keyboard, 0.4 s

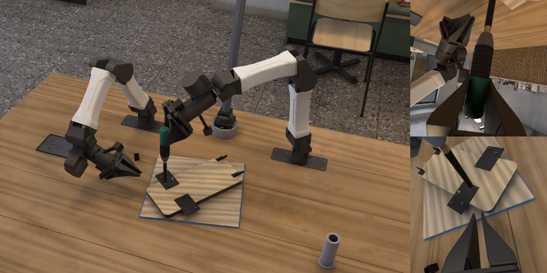R -205 1066 1085, 77 62 -13, -27 14 -95, 10. L -107 924 1080, -81 51 -29, 34 0 -94, 30. Camera 1150, 1 64 77, 100 -1 0

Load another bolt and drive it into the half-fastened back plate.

L> d2 f11 s1 x10
